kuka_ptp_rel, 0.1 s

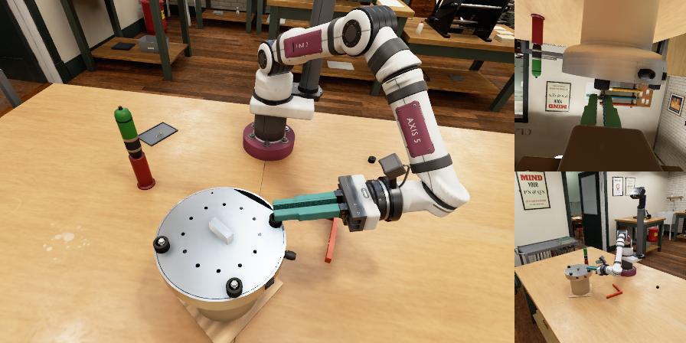R joints -35 58 74 -111 127 -90, 448 51 220, 17 -97 -17, 98 17 -2, 8. Camera 715 33 552, -72 -6 -69, -13 99 5

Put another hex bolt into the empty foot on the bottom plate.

PTP_REL {A1 0.00, A2 0.12, A3 -0.02, A4 0.06, A5 -0.07, A6 0.14}
GRIP(0.0)
